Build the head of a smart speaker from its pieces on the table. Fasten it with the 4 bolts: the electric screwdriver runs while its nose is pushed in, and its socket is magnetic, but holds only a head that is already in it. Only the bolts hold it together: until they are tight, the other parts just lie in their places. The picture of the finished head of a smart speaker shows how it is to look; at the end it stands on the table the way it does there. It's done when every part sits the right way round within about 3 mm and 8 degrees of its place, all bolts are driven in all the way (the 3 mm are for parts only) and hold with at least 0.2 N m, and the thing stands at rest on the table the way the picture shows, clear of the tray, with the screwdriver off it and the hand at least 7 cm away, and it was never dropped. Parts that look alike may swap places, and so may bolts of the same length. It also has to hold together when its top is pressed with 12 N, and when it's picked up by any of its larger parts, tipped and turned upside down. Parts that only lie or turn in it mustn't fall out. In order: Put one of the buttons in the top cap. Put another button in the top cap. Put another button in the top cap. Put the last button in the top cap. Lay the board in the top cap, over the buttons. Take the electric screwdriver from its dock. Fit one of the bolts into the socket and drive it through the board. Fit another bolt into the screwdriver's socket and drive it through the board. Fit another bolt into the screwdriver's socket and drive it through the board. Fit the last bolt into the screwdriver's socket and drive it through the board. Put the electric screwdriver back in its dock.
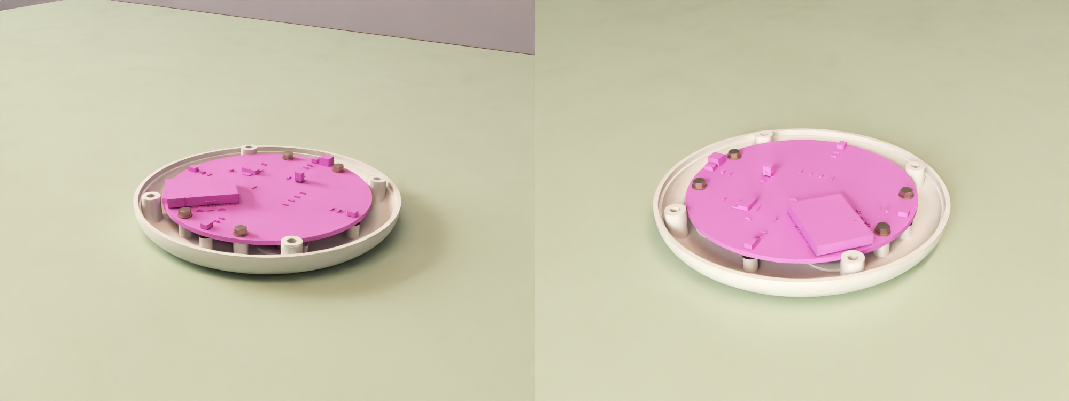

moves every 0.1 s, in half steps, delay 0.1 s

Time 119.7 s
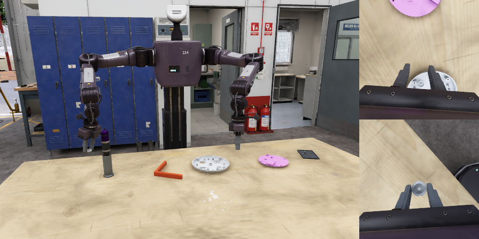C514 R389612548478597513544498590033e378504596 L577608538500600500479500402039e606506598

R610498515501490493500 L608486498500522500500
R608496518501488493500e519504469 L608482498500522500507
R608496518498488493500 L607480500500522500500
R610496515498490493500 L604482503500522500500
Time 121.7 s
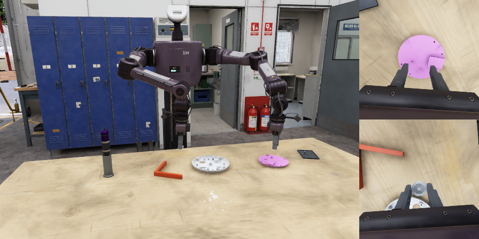C514 R504609543496600502505498600033e438511558 L618609537500600500451500413046e611504603

R599504478497490495500e598502508
R592510480497490495500
R567524486495492496500
R535542494497496498500
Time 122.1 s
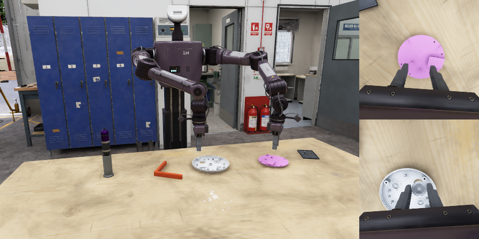C514 R526612538499600500497500600033e462513560 L618609537500600500451500413046e611504603

R511544499
R500534500
R497518500
R496506502
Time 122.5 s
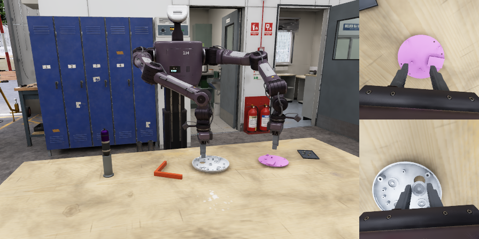C514 R528619537500600499497501600033e466517562 L618609537500600500451500413046e611504603

hold
hold
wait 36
R498502503
R496508505501500498500
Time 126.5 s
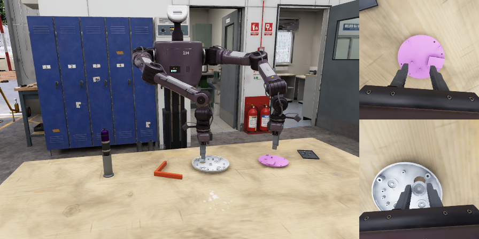C514 R528620537500600499497501600033e466518563 L618609537500600500451500413046e611504603

R496512505
R496514502
R496512502
R495510503
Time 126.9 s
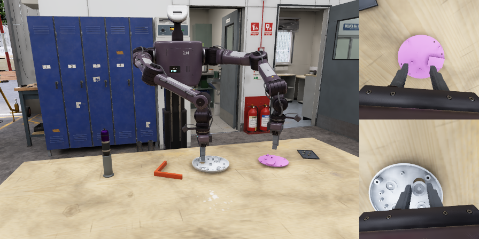C514 R528622538500600500497500600033e467519563 L618609537500600500451500413046e611504603

R496508502
R497506500
R498504503
R498504503
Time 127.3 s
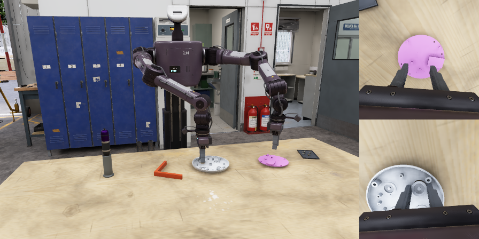C514 R528625538500600500497500600033e467521564 L618609537500600500451500413046e611504603

R498504503
R496502502
R495500503
R495500503500500500508
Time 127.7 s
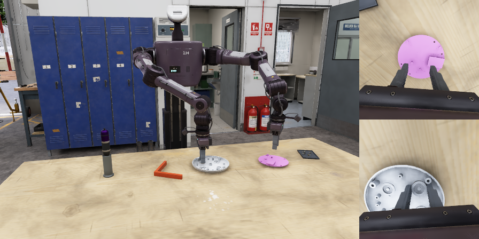C514 R528626538500600500497500600033e467521564 L618609537500600500451500413046e611504603

R496502502
hold
hold
R496498502500500500514
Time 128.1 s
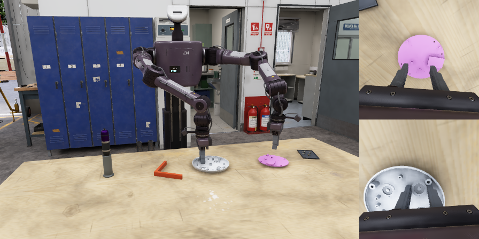C514 R528626538500600500497500600033e467521564 L618609537500600500451500413046e611504603

hold
R495498503500500500489
hold
hold
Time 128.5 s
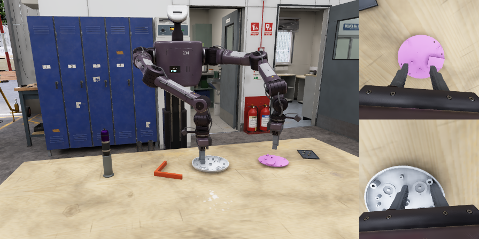C514 R527626538500600500497500600047e467521564 L618609537500600500451500413046e611504603

hold
hold
hold
hold
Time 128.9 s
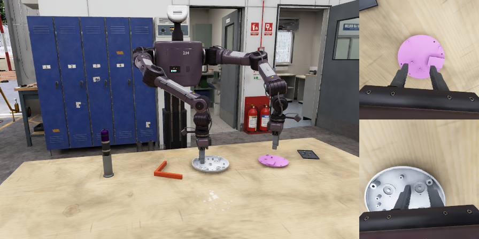C514 R527626538500600500497500600035e467521564 L618609537500600500451500413046e611504603

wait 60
L496498502500492500500
L494502501500482500500
L492508497500464500500
L491512493500446500500
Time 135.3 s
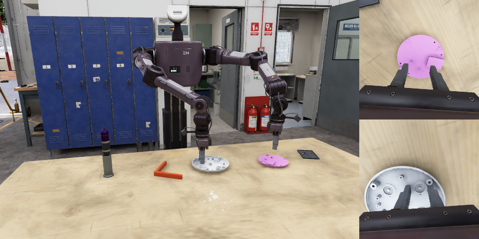C514 R527626538500600500497500600035e467521564 L617609536499600500457500410046e610505603

L489514489501428498500
L486520489501416498500
L484522488498410499500
L483520486498408499500
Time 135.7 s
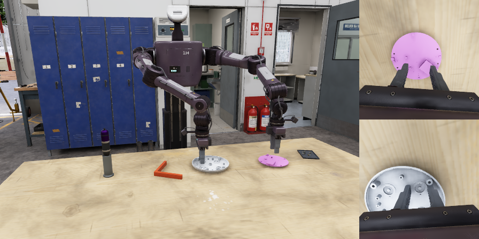C514 R527626538500600500497500600035e467521564 L615614533500600501516501401046e606512600

L483518486500412500500
L483516489500420500500
L487514494500436500500
L491514495500454500500
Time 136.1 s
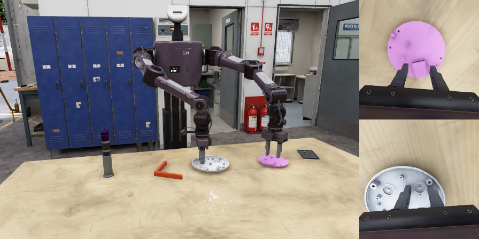C514 R527626538500600500497500600035e467521564 L612618530500600500567501426046e601517597

L493518499500474500500
L496520502498490499500
L496516505
L496510505500500500500
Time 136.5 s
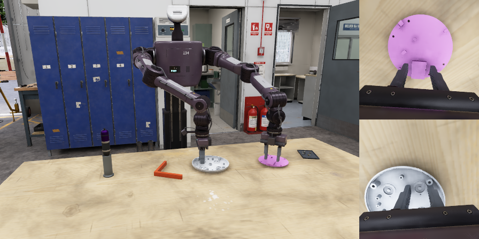C514 R527626538500600500497500600035e467521564 L612622529500600500583500444046e596521594

L496506505
L496504505500500500476
hold
hold
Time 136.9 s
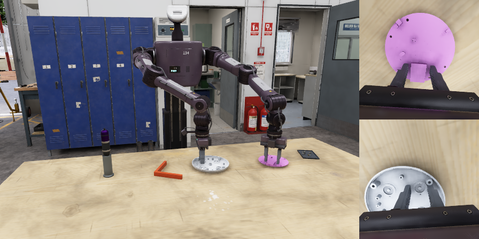C514 R527626538500600500497500600035e467521564 L612625529499600500583501444046e592523593

hold
hold
hold
hold
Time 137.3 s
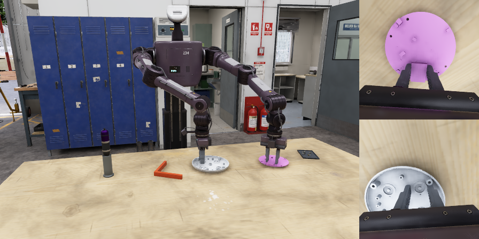C514 R527626538500600500497500600035e467521564 L612625528499600500583501444032e592523592

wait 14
R499492502 L495488509
R498480503 L496476512
R498466503 L496460512
R498454503 L495448509
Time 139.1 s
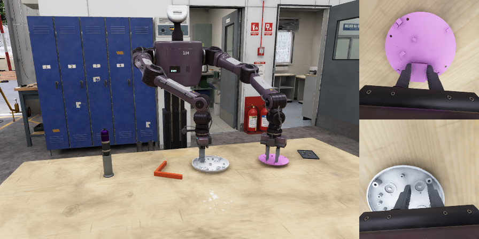C514 R527624538500600500497500600035e467520564 L612622529499600500583501444032e596521594

R490442500500502500504 L483446505e519470505
R477432494500504500500 L460448502501502498500
R457430489501510498503 L431460497501504498500
R432434482501516498500 L404478493500506500500
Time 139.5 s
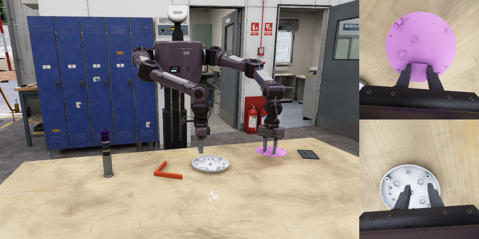C514 R524610537500600500499500600035e461514560 L606611529500600500582500443032e603515598

R416436477500518500500e423458485 L389492492500506500500
R410434478500520500500e427436489 L390496495500506500500
R414434480500520500504e434422494 L390496497500508500500
R415436482502520501500e440420501 L392494499500508500500
